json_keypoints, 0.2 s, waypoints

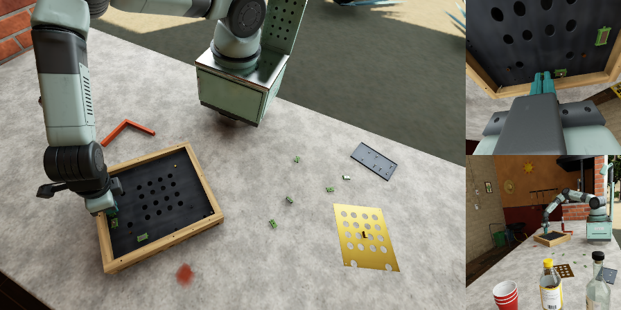R 563 -116 71, 10 -8 -99, 61 79 0, 6. Camera 604 231 644, -51 -19 -84, -44 89 6
{"arm": {"points": [551.4, -106.3, 189.7, 555.5, -125.8, 70.7, 571.3, -105.2, 70.7]}}

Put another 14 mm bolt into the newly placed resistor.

{"arm": {"points": [549.6, -105.4, 187.4, 557.8, -123.9, 68.7, 569.9, -108.0, 68.7]}}
